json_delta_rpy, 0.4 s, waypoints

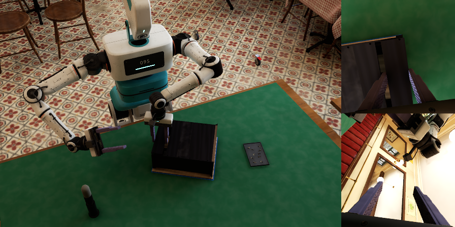R 472 -227 1047, 51 75 42, -62 -2 79, 77. L 417 -28 885, 4 -1 -100, -51 -86 -1, 52. Base. Camera 1451 -347 2160, -66 24 -71, 36 93 -2

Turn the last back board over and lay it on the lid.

{"right": {"position": {"x": -0.2, "y": 0.2, "z": 0.2}}, "left": {"position": {"x": -1.1, "y": 0.8, "z": -5.5}, "rotation": {"roll": 0.9, "pitch": 1.6, "yaw": -0.4}, "grip": 0.33}, "base": {"forward": -0.1, "left": 0.1, "turn_left": 0.0}}
